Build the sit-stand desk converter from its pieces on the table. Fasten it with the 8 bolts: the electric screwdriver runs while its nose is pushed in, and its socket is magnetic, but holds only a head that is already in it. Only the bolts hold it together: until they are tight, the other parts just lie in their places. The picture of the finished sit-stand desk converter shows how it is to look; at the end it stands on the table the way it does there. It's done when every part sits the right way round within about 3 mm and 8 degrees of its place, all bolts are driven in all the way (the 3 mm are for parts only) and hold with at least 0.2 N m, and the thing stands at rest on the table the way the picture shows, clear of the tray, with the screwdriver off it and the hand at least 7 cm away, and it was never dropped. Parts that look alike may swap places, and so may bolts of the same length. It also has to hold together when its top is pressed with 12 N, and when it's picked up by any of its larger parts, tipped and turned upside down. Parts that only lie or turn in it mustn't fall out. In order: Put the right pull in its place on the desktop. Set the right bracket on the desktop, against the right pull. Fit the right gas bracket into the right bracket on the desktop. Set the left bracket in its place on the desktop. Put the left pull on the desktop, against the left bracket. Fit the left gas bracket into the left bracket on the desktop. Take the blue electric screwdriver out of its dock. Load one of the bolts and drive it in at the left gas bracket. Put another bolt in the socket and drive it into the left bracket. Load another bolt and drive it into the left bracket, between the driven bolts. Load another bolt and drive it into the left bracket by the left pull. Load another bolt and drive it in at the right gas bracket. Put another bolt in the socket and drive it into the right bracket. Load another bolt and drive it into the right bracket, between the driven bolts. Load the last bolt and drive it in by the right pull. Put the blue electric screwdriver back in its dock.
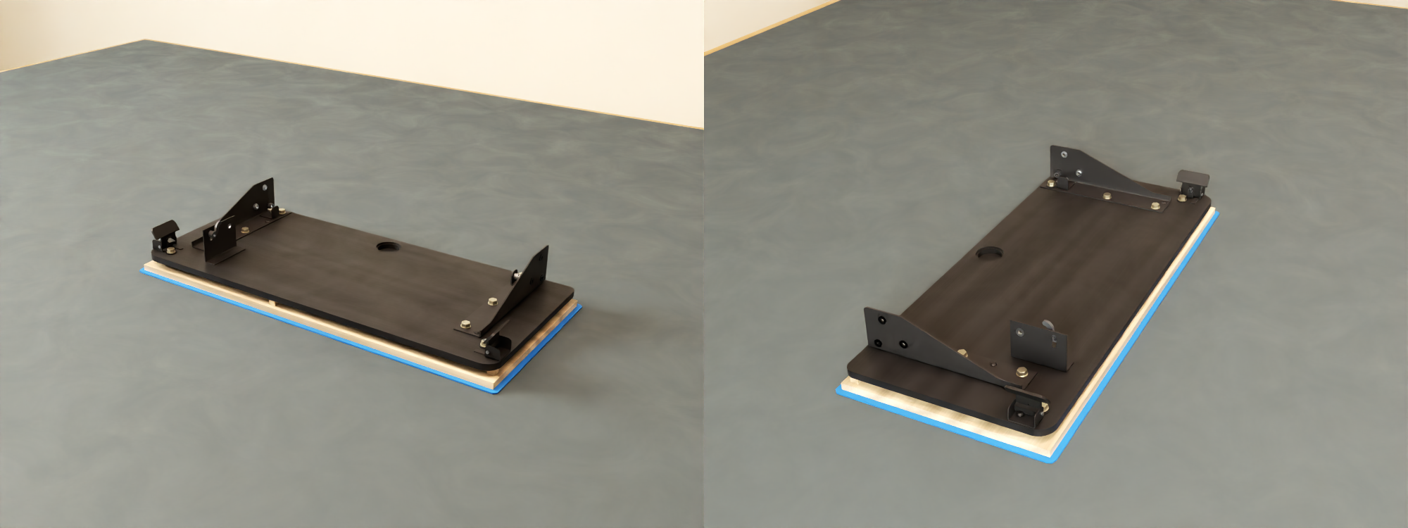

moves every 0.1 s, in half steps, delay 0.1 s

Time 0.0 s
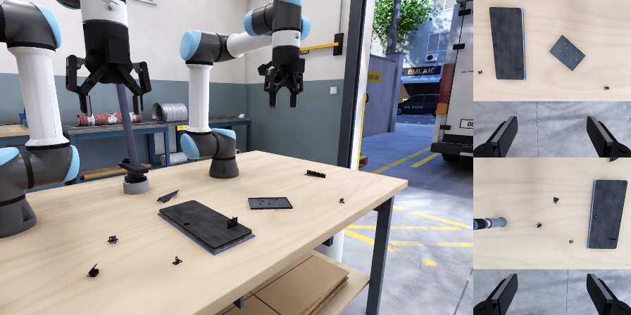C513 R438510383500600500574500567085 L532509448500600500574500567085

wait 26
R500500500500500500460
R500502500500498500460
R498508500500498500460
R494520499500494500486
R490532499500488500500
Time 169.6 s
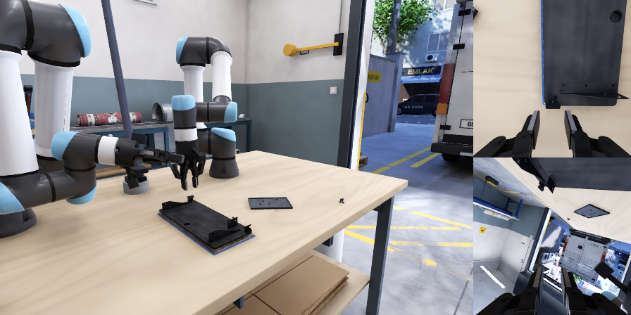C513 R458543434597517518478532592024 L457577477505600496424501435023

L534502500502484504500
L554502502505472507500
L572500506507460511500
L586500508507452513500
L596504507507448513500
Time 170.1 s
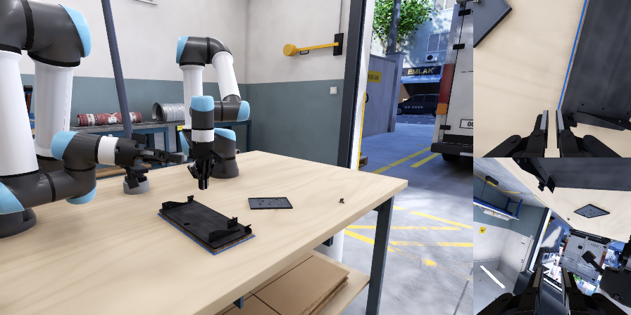C513 R458543434597517518478532592024 L471578478497600500444499417010

L602506508509446513500
L604506508509444513500
L602502508509444513500
L606502510509444513500
L606502510509446513500
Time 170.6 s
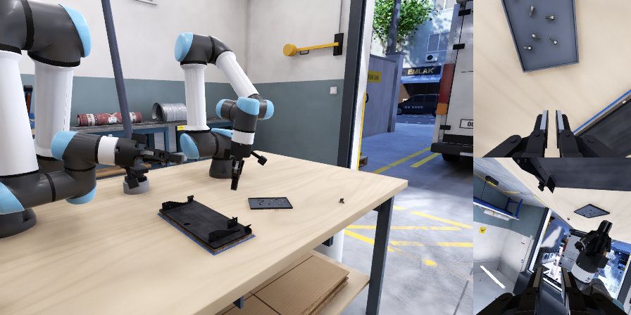C513 R458543434597517518478532592024 L499578480482598502493501400010

L604504508509444513500
L604502506511444513500
L604502502511444513500
L600500502509446513500
L598498504509446513500
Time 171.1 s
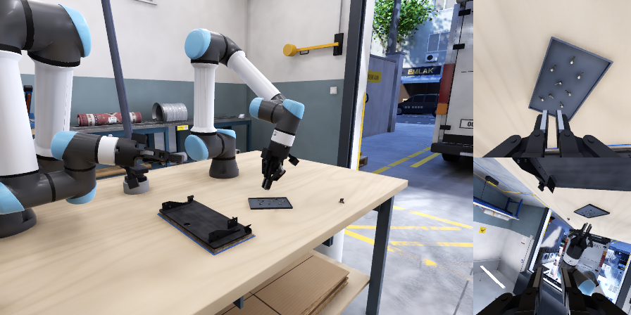C513 R458543434597517518478532592024 L527579482469595497544511411010

L602498506509444513500
L602502506509444513500
L604502508509444513500
L604498508506444515500
L602496508507446513500
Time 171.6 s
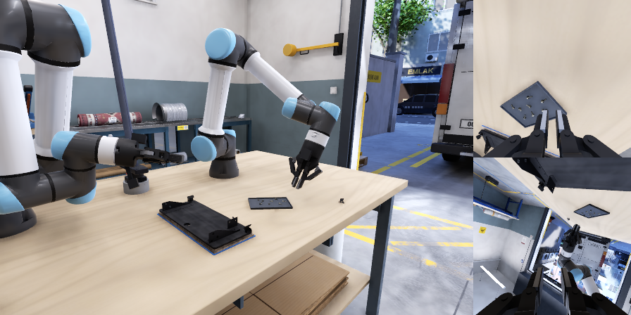C513 R458543434597517518478532592024 L555579484461591485580526446010

L600500510509446513500
L602502510508444515500
L606504508506444515500
L602504504507446513500
L597504501507450511500
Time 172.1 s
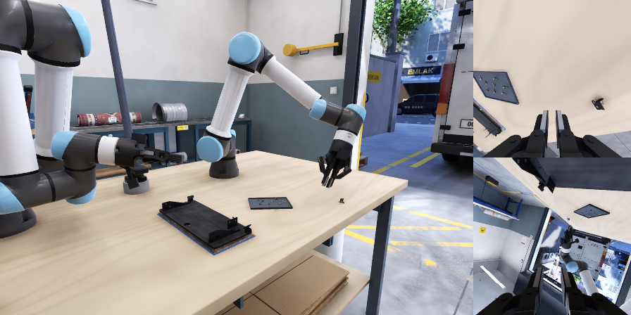C513 R458543434597517518478532592024 L584579486460587470591540495010

L579508499505458509500
L555514498503466508500
L533518496504476504500
L517516494502488502500
L507512495500494500500
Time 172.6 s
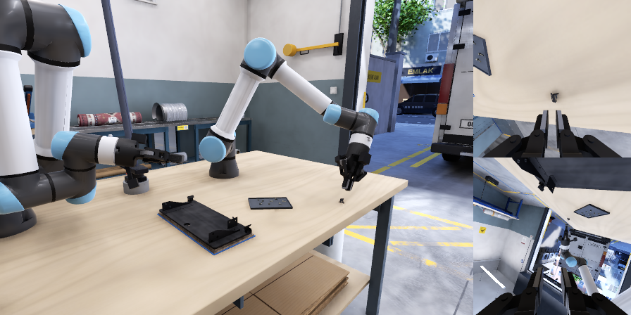C513 R458543434597517518478532592024 L600582486464585462584547526010

L500508496
L498504498
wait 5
L500500500
hold
hold
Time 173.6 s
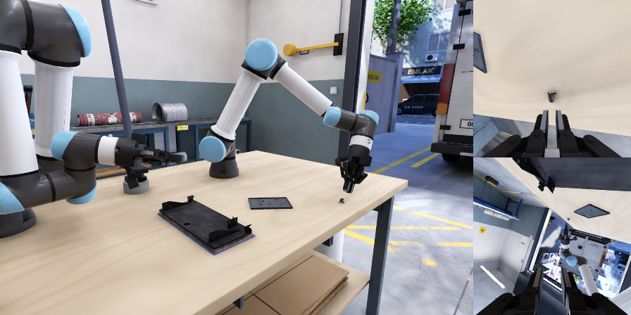C513 R458543434597517518478532592024 L600583485465585461584547527010

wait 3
L500502498
L498504498
L495510493
L491518489502500502500
L489524487
L489524489500498500500
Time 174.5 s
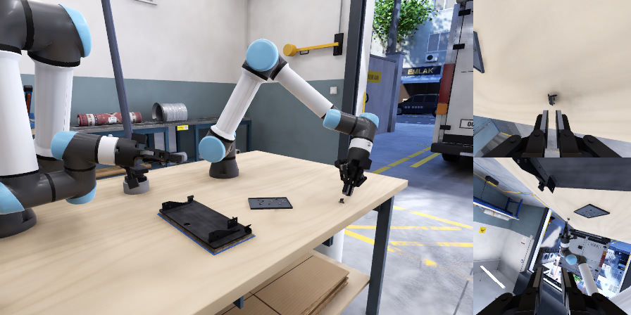C513 R458543434597517518478532592024 L599587483464585462584547528010

L491520491500498500500
L493516493
L496510496
L498506498
L500502500
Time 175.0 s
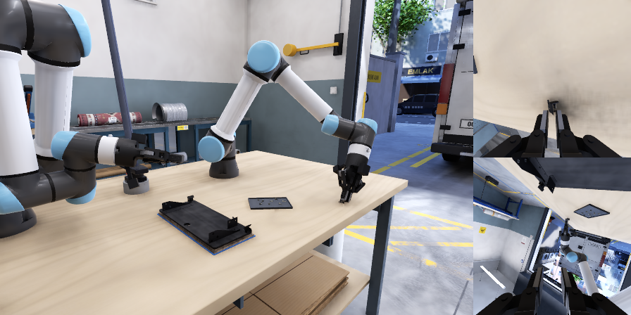C513 R458543434597517518478532592024 L597591481464585462583547528010

hold
L500500500500500500490
L500500500
hold
hold
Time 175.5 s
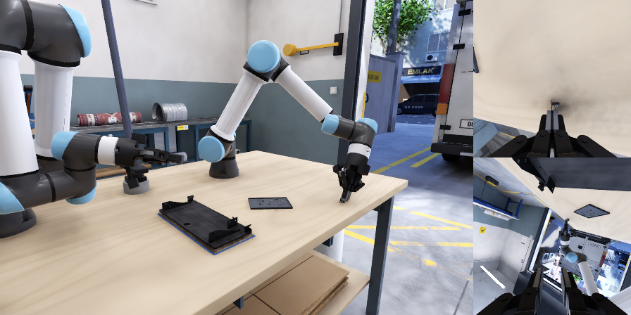C513 R458543434597517518478532592024 L597590481464585462583548528000

hold
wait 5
L502504502
L502500502
L502492500
L502480500
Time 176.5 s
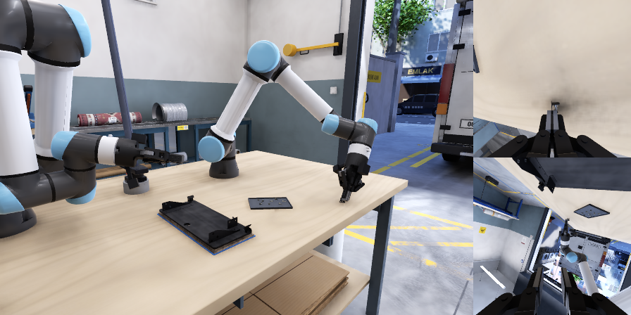C513 R458543434597517518478532592024 L597590481464585462583548528000

L502468500
L502466502
L502470502
L500478500
L500490500
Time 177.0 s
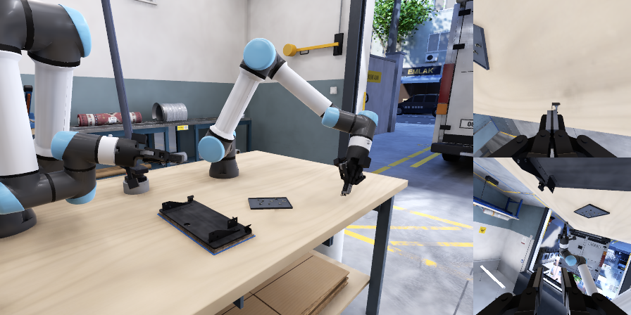C513 R458543434597517518478532592024 L597583482465585462583547529000

L500496500
hold
hold
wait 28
R500500500500500500495
R504500500502502502500 L496498498502498500500
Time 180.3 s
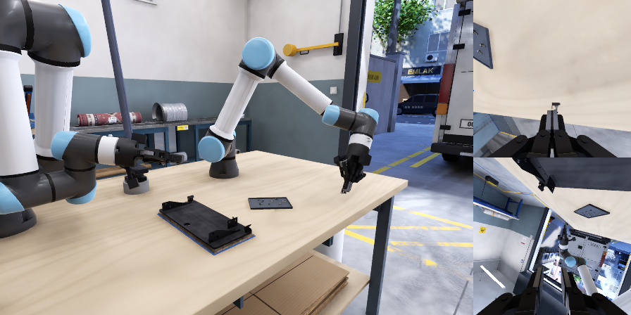C513 R458543434597517518478532592024 L597581482464585462583547528000

R508502503506504503500 L493498495504496500500
R509502505515508508500 L483494492508492503500
R511502507525512513500 L471492489513486508500
R515500510534518518500 L454488482523478511500
R519500510542524521500 L436484478531470514500
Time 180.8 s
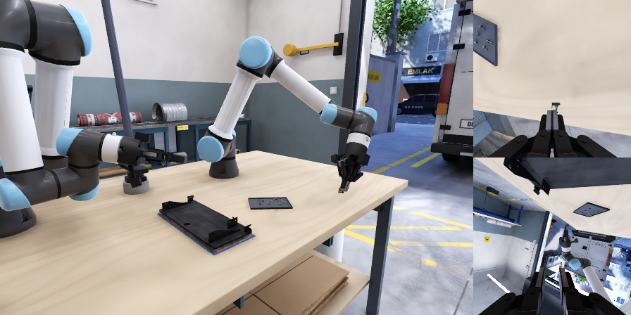C513 R460544435597520514481520596019 L594580480465587465580548537000

R520500515546528524500 L425478473537464514500
R522500517549532526500 L419476468540458517500
R524500517549536526500 L413478468542456519500
R524498517547538526500 L407478467542456521500
R524500519545540526500 L407478467542456521500
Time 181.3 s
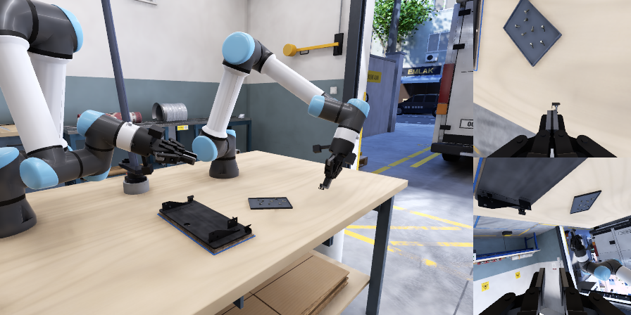C513 R466544439593537502508476597019 L573575473461590482553538576000

R526500519544544523500 L407476465544454521500
R524500517540548521500 L409476467542454521500
R524500519536550518500 L407476467542456521500
R526498519534552516500 L405478465542454521500
R526498517531554514500 L405478465542454521500
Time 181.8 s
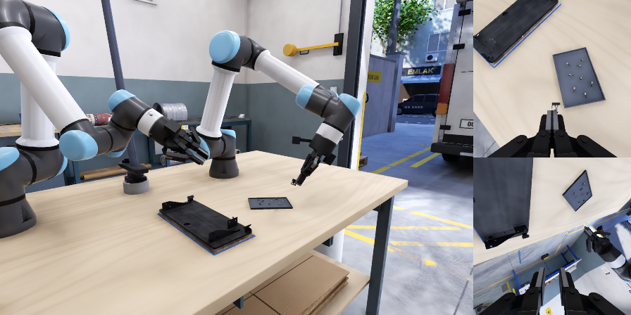C513 R473545444581557485550447568019 L548569463449586498509508599000

R528498517525558509500 L406478463542454523500
R530498520522560505500 L410478463542456523500
R534498522516562500500 L411478465542456523500
R536498522511560493500 L415478466540456521500
R536502518506556487500 L423480467536460518500
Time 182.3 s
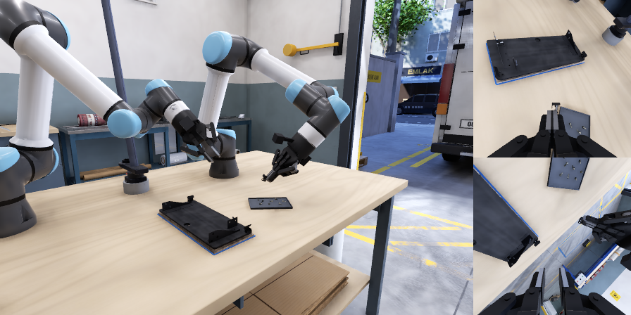C513 R482544449562568460578440518019 L522563454433574505470467589000

R535506512502550484500 L433484470530466516500
R532510506500538486500 L448488476523472513500
R528512499497526490500 L466490484515480510500
R523514493499514494500 L481492492509488507500
R515514490498506496500 L490496497504492504500
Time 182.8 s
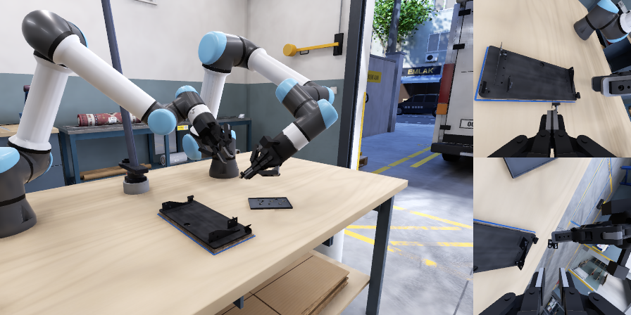C513 R490546451549562439571431486019 L506559447423564503453441566000

R509510491
R504504496 L500500500
hold
hold
L500500498
hold
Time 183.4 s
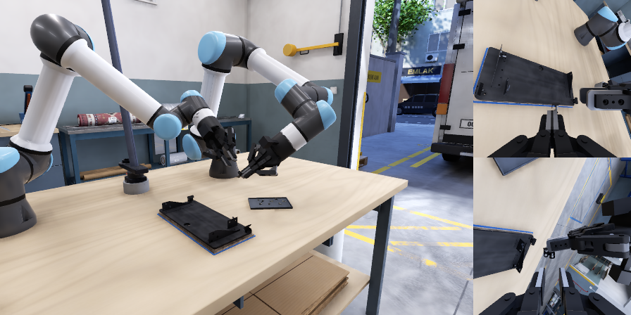C513 R493548449548561437569429484019 L504558447422562501452439563000

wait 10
R502500500
R502502500
R504504496
R507506491
R510510485
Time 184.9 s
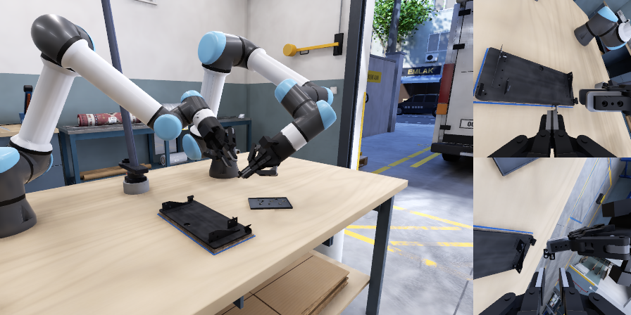C513 R493548449548561437569429484019 L504558446422563501452439563000

R512516483
R512516483500498500500
R510512485
R507512489
R507510491
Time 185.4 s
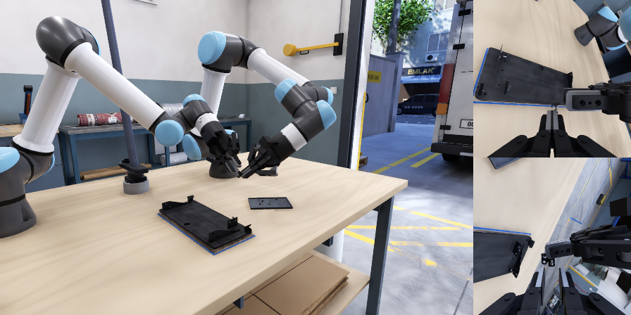C513 R496552445548561437569430485019 L504558446422563501452439563000

R507506495
R502502496
R500502498
hold
hold
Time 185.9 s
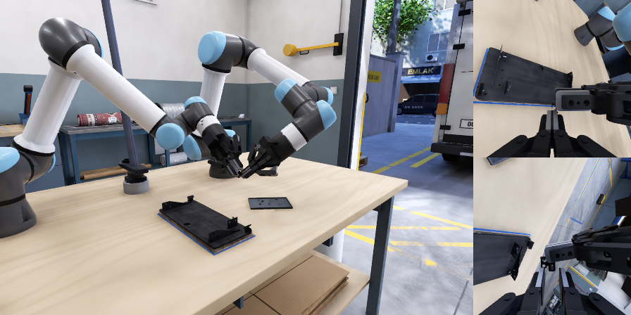C513 R497554444548561437569429485019 L504558446422562501452439563000

R500500500500500500481
hold
hold
hold
hold
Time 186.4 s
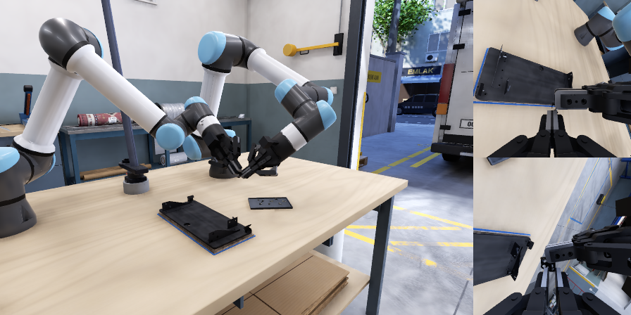C513 R497554444548561437569429485008 L504558446422562501452439563000

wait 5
L500500500500500500514
L500500500500500500503
hold
hold
L500498500
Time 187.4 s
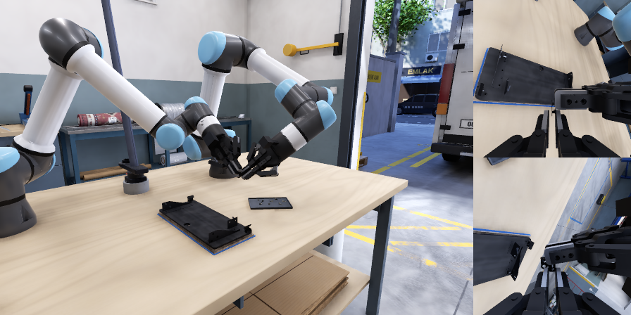C513 R497554444548561437569429485008 L504558446422563501452439563008

L500496500
L502494500
L508492501
L516488502
L522486499
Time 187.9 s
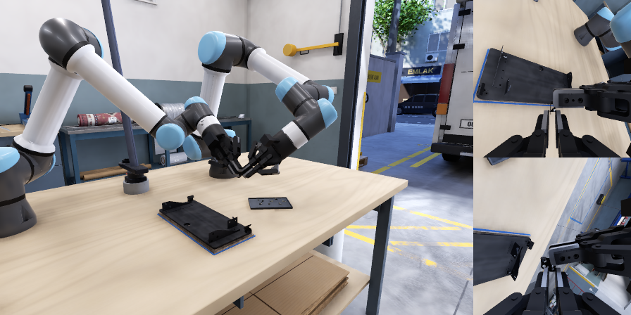C513 R497554444548561437569429485008 L505556447422563501452439563008

L523484497
L522484499
L518486500
L510492499
L504496500
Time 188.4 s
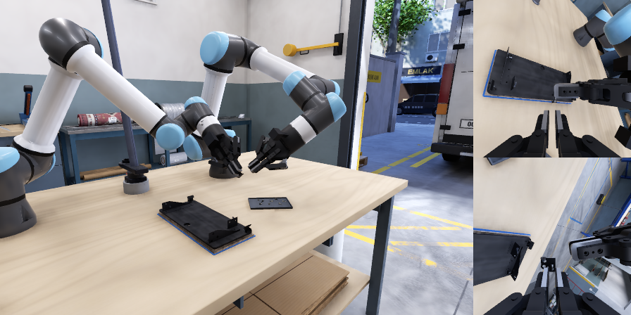C513 R497554444548561437569429485008 L511552446422563501452439563008

hold
hold
L500500500
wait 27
R498502500 L502498500
R494504501502496504500 L504496502
R483506504503490508500 L508492503498502500500
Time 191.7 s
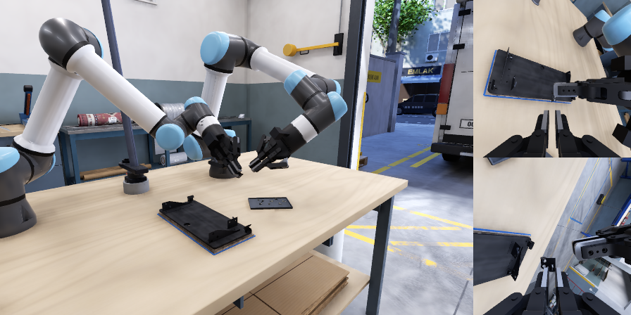C513 R497554444548561438570430485008 L511552446422562501452439563008

R473510505506482515500 L514490502494506499504
R459518507510474521500 L518492504488512497500
R445524508511466529500 L517494508480518496500
R432528512514460536500 L515498512470528494500
R424532515515456540500 L511504513465534492500
